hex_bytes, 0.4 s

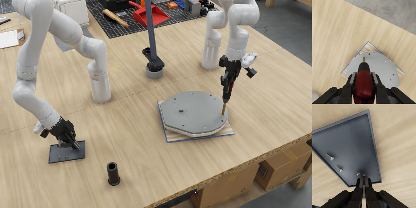R -347 950 790, 42 91 -5, 10 0 99, 2. L 304 756 947, 1 100 -1, -65 0 -76, 34. Camera 1741, 0 67 74, 100 0 0

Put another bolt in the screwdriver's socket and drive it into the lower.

77880D7377F47FD7C8FFF80080082E800800800C53
